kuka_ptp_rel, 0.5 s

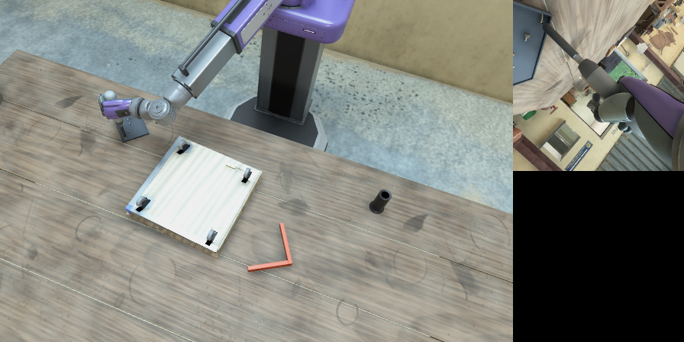R joints 19 70 181 -89 -66 11, 617 -427 160, -56 -83 -5, 82 -54 -19, 0, tips 35 65 102, 19 32 74, 6 29 74, -8 26 68, -20 27 70. Torso joints 690. Base. Camera 1275 283 1107, -51 -14 -85, -35 94 5

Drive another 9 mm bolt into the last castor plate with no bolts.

PTP_REL {A1 0.13, A2 0.14, A3 12.7, A4 1.63, A5 -5.21, A6 0.18}
GRIP(0.2)
